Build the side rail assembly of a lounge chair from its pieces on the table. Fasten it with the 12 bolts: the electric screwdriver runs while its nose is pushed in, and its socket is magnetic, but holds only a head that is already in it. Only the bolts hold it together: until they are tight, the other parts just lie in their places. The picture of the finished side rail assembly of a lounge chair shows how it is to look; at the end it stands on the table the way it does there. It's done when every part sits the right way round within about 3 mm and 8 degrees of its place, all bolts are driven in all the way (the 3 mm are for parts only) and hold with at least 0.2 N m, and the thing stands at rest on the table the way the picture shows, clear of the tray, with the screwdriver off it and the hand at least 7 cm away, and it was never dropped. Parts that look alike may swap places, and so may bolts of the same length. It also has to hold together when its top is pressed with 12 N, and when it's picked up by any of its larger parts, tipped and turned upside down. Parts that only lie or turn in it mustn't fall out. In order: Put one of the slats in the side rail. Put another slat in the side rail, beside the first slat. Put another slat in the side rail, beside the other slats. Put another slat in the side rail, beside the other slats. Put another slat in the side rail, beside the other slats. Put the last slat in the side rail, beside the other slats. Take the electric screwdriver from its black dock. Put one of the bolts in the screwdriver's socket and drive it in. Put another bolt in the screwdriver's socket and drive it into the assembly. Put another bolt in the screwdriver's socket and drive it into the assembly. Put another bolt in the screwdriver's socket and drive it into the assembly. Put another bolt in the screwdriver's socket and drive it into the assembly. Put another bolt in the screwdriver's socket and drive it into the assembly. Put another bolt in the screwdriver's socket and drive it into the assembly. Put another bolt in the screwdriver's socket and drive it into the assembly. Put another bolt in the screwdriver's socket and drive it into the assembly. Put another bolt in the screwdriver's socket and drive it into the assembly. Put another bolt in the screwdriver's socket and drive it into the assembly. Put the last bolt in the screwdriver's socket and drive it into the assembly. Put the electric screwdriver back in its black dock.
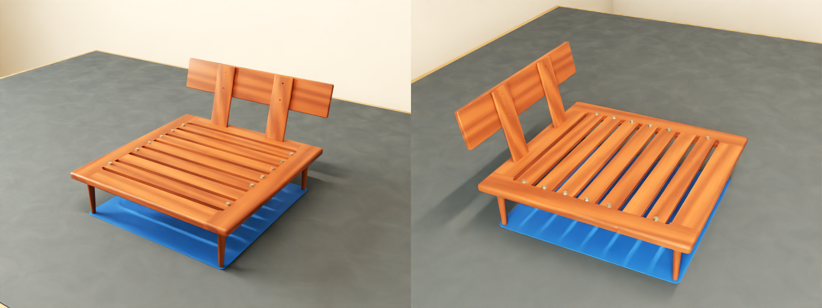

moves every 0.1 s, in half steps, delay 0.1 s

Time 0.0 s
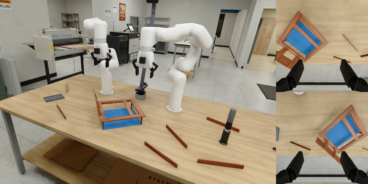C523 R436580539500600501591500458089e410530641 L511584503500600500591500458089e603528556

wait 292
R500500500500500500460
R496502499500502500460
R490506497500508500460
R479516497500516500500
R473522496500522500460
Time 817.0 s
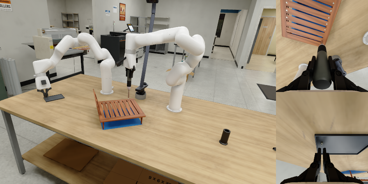C523 R312658568524593471577500564005e378546628 L486596544499600499443500582032e592531526

hold
hold
hold
hold
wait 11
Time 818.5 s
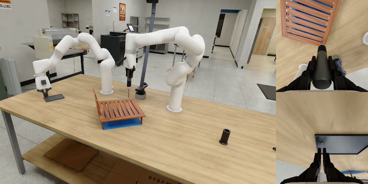C523 R312658568524593471577500564005e378546628 L486596544499600499443500582032e592531526

hold
hold
hold
hold
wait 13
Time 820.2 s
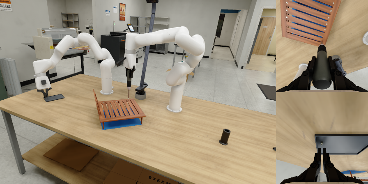C523 R312658568524593471577500564005e378546628 L486596544499600499443500582032e592531526

hold
hold
hold
hold
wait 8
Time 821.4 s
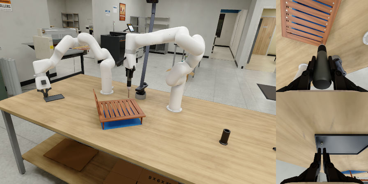C523 R312658568524593471577500564005e378546628 L486596544499600499443500582032e592531526

hold
hold
hold
hold
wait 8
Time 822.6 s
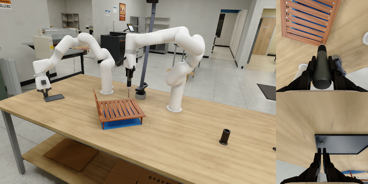C523 R312658568524593471577500564005e378546628 L486596544499600499443500582032e592531526

hold
hold
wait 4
R498502500500502500500 L500500500
R496504503500504500500 L498502500
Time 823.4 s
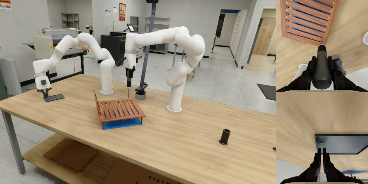C523 R312658568524593471577500564005e378546628 L486596544499600499443500582032e592531526

R497506504500504500500 L500504500
R497506504500504500500 L500506500e501498508
R499506504500504500500 L500508500
R498504502 L500506502
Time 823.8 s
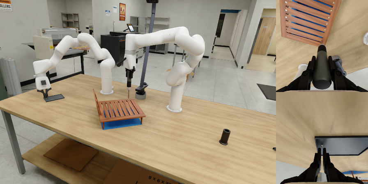C523 R311659569523593470579500561005e378546628 L486597544499600499443500582032e592530527

L502504500
R498502500 L500502500
R498502502 L500502500
R499502504 L500502500
